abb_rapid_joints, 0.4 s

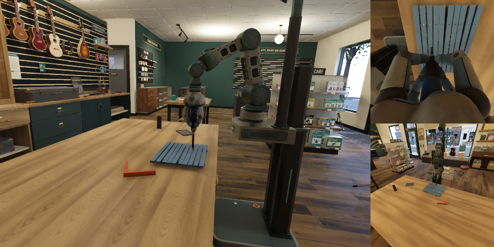R joints -82 66 8 121 0 52 62, 388 251 191, 0 0 -100, 69 -73 0, 25, tips 0 -23 155, 22 0 156, 0 21 155, -22 0 156. Torso joints 594. Base. Camera 289 1224 398, 14 -97 -21, -99 -15 4
MoveAbsJ [-81.9,66.4,7.5,120.6,-0.4,52.1,62.2], vmax, fine, tool0;
g_MoveTo 25.0;
Set_thumb [0.0,-23.0,155.4];
Set_index [21.6,0.0,155.7];
Set_middle [0.0,21.1,155.5];
Set_ring [-22.2,0.0,155.8];
Set_torso [593.8];
Set_base [0.0,0.0,0.0];

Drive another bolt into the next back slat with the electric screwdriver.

MoveAbsJ [-82.3,56.3,15.1,109.1,-0.8,55.6,73.1], vmax, fine, tool0;
g_MoveTo 10.4;
Set_thumb [0.0,-9.2,149.4];
Set_index [-5.4,-1.0,138.8];
Set_middle [2.0,-3.0,142.4];
Set_ring [5.8,-1.0,138.8];
Set_base [-0.1,0.0,0.0];
